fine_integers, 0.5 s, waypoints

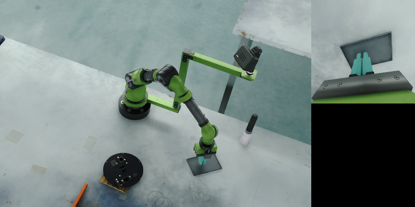R 187 432 793, 3 3 -100, -59 81 1, 6. Camera 1297 494 2383, -64 -19 -75, -37 92 9
18711,43247,79283,-9557,29585,272,617

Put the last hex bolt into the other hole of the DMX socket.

23842,36538,84930,-3228,30573,3795,550
